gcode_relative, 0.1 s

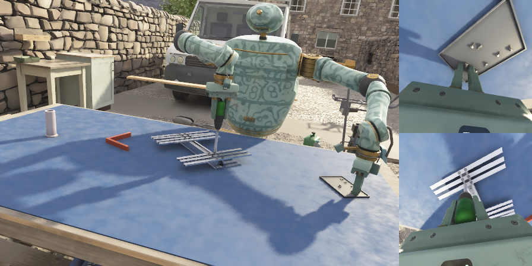R 563 -48 186, 1 0 -100, 62 -78 0, 34. L 567 458 15, 0 0 -100, -95 33 0, 13. Base. Camera 1591 231 457, -90 -31 -31, -35 93 9

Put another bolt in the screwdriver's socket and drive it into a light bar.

T1 G91 G1 X0.9 Y0.0 Z2.3 A0.0 B0.0 C0.0 S24.5
